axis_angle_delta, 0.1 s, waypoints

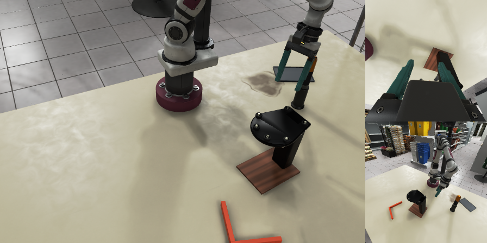R 297 218 213, 11 -25 -96, 92 38 0, 56. Camera 937 -445 871, -65 32 -69, 42 91 2

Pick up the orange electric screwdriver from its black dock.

position: -1.9 3.2 -1.7; rotation: 0.91 0.31 -0.27 15.0
